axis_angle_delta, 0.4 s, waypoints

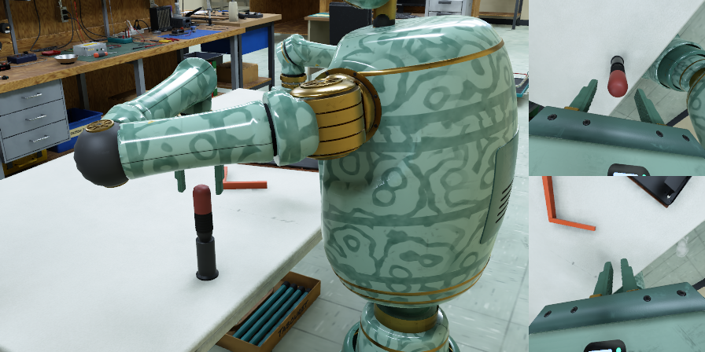R 431 -329 182, 0 0 -100, -57 -82 0, 16. L 388 145 207, 0 0 -100, -94 -33 0, 66. Base. Camera -244 948 648, 48 -79 -38, -86 -51 -2

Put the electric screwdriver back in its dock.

right position: 0.0 0.0 0.0; rotation: 0.53 -0.85 -0.06 0.2
left position: 0.0 0.0 4.4; rotation: -0.59 -0.40 -0.70 0.2
base: 0.0 0.0 0.0
